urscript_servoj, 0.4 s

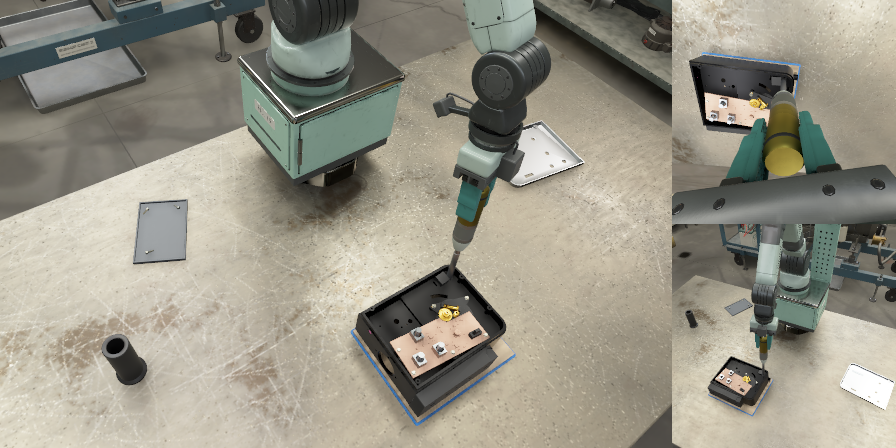R joints -2 20 4 125 -7 28 -3, 407 4 246, 14 -2 -99, -26 96 -6, 33. Camera 662 -489 829, -46 40 -80, 57 82 8
servoj([-0.0375, 0.3533, 0.0733, 2.1739, -0.1241, 0.4863, -0.0555])
rq_move(166)

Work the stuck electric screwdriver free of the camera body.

servoj([-0.0126, 0.3565, 0.0869, 2.1705, -0.1054, 0.4886, -0.0802])
rq_move(255)
